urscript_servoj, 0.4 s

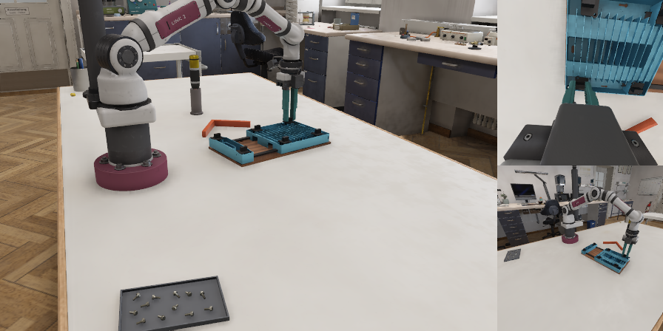R joints -18 60 60 -20 70 76, 507 160 814, 0 0 -100, -98 -22 0, 17. Camera -106 -1009 1186, 35 86 -38, 93 -38 0
servoj([-0.3082, 1.0517, 1.0474, -0.3471, 1.2243, 1.3238])
rq_move(200)

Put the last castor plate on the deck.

servoj([-0.3102, 1.0525, 1.0524, -0.3414, 1.2161, 1.3266])
rq_move(209)
